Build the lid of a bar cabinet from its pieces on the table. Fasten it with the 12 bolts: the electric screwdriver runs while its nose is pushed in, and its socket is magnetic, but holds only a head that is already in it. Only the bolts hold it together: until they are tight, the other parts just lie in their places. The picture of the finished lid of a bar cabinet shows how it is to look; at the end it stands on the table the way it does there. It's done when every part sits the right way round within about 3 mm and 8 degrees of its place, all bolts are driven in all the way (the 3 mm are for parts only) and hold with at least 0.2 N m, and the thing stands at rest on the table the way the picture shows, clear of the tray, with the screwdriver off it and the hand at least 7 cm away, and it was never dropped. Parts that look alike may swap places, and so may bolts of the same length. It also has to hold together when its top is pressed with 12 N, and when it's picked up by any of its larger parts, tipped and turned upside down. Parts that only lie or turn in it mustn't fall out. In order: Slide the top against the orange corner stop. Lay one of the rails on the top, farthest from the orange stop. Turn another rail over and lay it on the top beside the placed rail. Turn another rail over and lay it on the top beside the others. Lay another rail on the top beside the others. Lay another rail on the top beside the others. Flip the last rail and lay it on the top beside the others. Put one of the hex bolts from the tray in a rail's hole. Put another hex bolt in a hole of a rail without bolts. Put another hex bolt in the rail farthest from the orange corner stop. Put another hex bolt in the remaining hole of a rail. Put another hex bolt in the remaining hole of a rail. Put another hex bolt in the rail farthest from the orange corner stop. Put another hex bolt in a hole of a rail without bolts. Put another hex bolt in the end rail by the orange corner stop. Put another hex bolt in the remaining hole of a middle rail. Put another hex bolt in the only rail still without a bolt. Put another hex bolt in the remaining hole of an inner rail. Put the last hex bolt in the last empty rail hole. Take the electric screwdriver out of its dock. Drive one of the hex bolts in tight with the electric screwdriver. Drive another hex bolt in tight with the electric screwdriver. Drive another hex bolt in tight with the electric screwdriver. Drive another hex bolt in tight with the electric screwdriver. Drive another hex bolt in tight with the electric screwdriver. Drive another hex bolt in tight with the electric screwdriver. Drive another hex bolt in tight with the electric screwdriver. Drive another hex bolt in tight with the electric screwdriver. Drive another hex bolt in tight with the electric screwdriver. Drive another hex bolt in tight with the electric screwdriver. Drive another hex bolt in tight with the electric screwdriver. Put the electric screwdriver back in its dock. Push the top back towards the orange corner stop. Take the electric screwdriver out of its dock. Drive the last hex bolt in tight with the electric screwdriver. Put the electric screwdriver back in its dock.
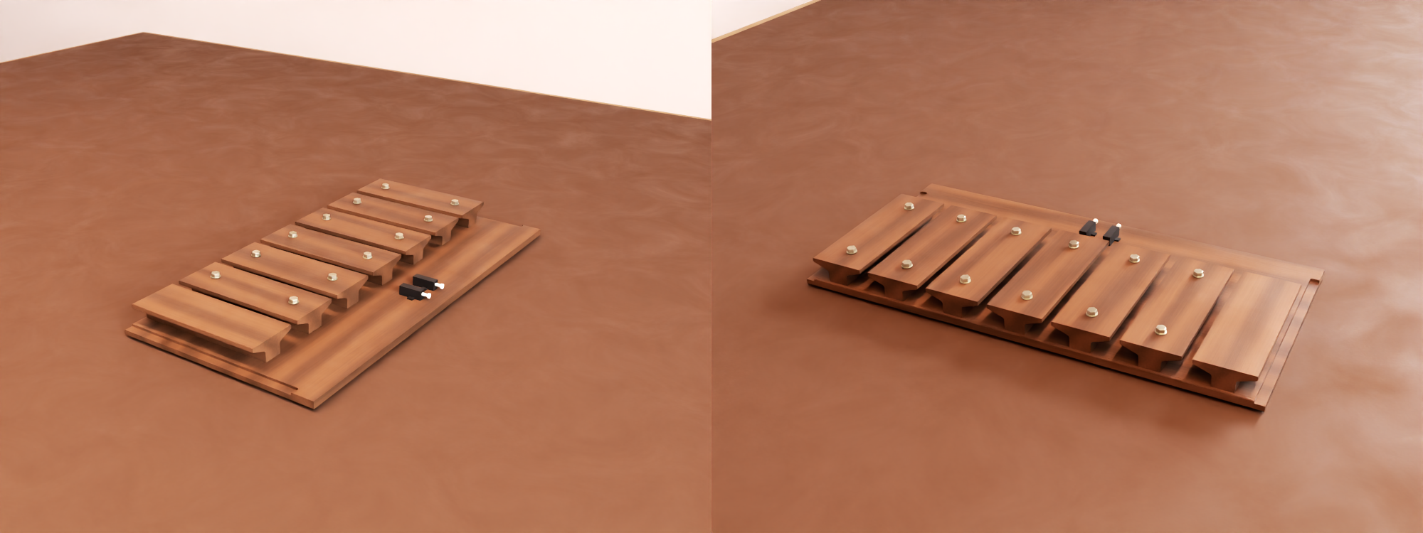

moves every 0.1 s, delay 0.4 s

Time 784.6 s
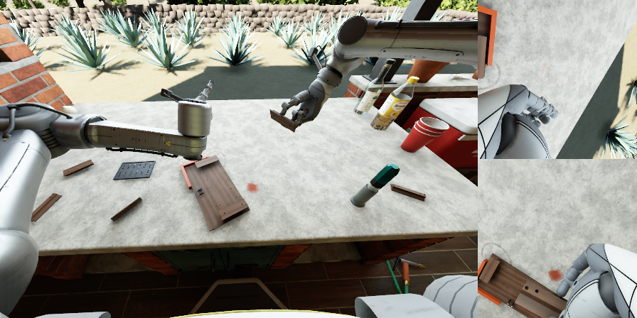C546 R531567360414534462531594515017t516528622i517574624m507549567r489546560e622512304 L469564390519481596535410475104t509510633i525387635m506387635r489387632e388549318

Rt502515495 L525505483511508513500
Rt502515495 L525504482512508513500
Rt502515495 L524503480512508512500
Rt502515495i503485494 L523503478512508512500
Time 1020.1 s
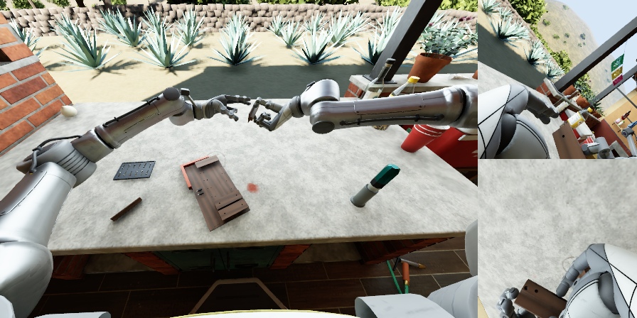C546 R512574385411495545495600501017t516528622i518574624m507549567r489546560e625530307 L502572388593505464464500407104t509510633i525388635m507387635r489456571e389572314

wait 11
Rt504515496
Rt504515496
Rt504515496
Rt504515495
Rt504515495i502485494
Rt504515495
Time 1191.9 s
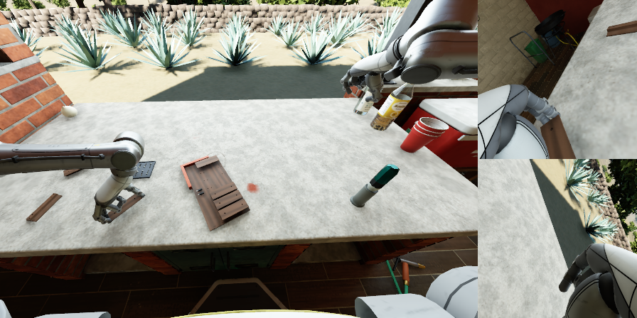C546 R594556376538591519455500589030t514519622i516583624m507547580r489544571e638505272 L399626317499600499560502580099t509507633i526392636m507393636r489454560e357544285

L530471514503491497500t498486502i500507501
L536470517503488496500t498486502e516482521
L537469516502487496500t498486502
L538468515502488495500t498486502
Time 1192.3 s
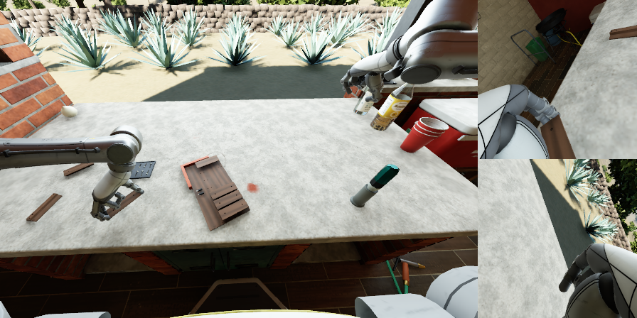C546 R594556376538591520455500589030t514519622i516583624m507547580r489544571e638505272 L401620319500600500558500581099t509507633i526392636m507393636r489454560e357541285

L539468515502488495500t498486503
L539468515502487495500t498486503
L540468514501486494500t498486502
L541467512499486493500t498486502e520486516
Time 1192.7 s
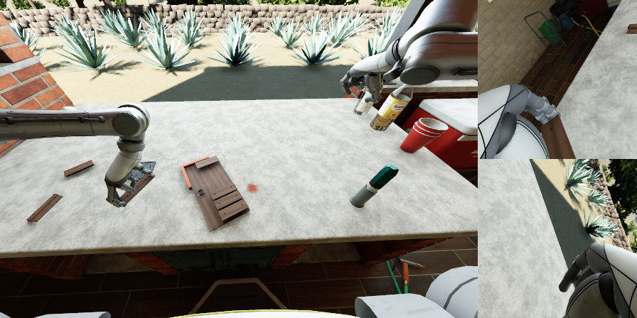C546 R594557376538591519455500589030t514519622i516583624m507547580r489544571e638505272 L415608325504600505544494589099t509507633i527393636m507393636r489454560e363533293

L543468510498486492500t498486502
L544469508497486492500t498486502
L542469506495486491500t498486502
L540470504492486491500t498486502
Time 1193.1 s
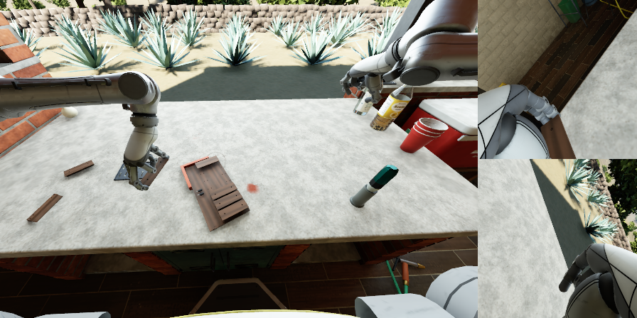C546 R594557376538591519455500589030t514519622i516583624m507547580r489544571e638505272 L430596331509599509528489595099t509508634i527393636m507393636r489454560e370528301

L538471502491485491500t498486502
L536473501490486491500t498486502
L532475500488488490500t498486502
L529477500487489490500t498486502
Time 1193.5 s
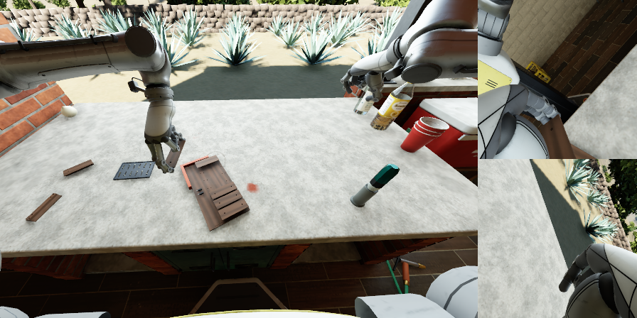C546 R594556376538591520455500589030t514519622i516583624m507547580r489544571e638505272 L452579336519598507504492600099t509508633i527393636m507393636r489454560e379522307

L525479499486489491500t498486502
L522480497485490491500t498486502e507516510
L518482497484492492500t498486502e506527511
L515483498484493492500t498486502e505535511
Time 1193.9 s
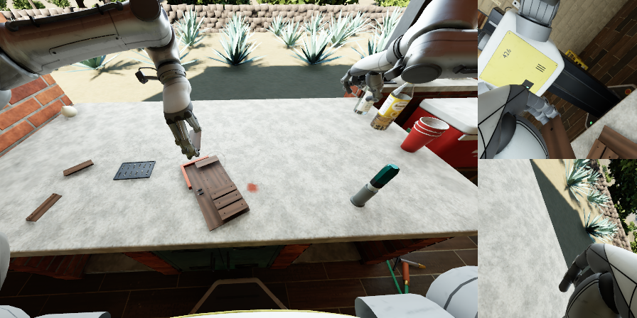C546 R594556376538591519455500589030t514519622i516583624m507547580r489544571e638505272 L466569336528596498486506599099t509508633i527393636m507393636r489454560e385522312

L512484498483494492500t498486502e505537510
L508485498482496492500t498486503e506540509
Re499501502 L503488499482497492500t498486503e508549508
L499490500482498492500t498486502e511556506
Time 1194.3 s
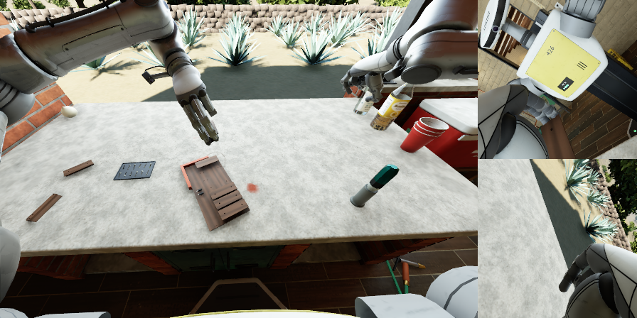C546 R594556376538591520455500589030t514519622i516583624m507547580r489544571e638505272 L479558335543589482472532591099t509507633i527393636m507393636r489454560e388528316

L496490502482500492500t498486502e515560505
L494489502482501492500t498486502e519556504
L492491501481501493500t498486502e521556501
L490491502481502493500t498486502e523553498
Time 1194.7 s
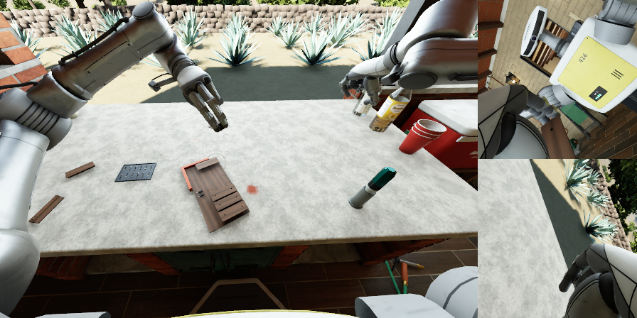C546 R594558376538591520454500589030t514519622i516583624m507547580r489544571e638506272 L483553333553576464472557577099t509508634i527393636m507393636r489454560e390546319

L489493502482502493500t498486502e525550496
L489494502482503493500t498486502e526546495
L489495502483503493500t498486502e526540494
L490496502486503494500t498486502e523533494
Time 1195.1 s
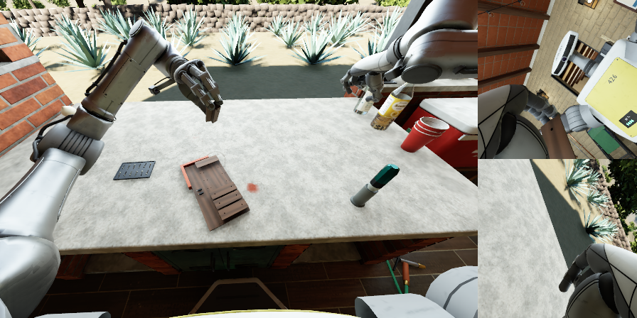C546 R594556376538591520455500589030t514519622i516583624m507547580r489544571e638505272 L482545334561558445479578559099t509508633i527393636m507393636r489454560e397568320

L492497500490502496500t498486502e517523495
L495499499493502497500t498486503
L497499499t498486503
Lt498486502
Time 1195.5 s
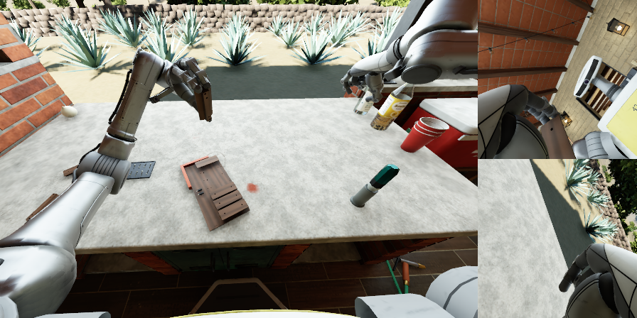C546 R594556376538591519455500589030t514519622i516583624m507547580r489544571e638505272 L477541335563536431489592538099t509508633i527393636m507393636r489454560e407587318

Lt498486502
Lt498486502
Lt498486502
Lt498486502
